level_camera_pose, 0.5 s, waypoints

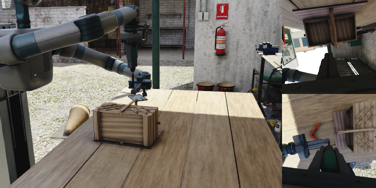R -48 247 1470, 1 100 0, -55 0 -83, 32. L -46 392 1477, -24 7 -97, 97 0 -24, 2. Base. Camera 1329, 0 26 96, 100 2 0
R488562617501600500445500417032 L489598619476507403597500476002 B500500500

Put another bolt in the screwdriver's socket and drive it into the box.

R488566617501600500445500417023 L489598619476507403597500476000
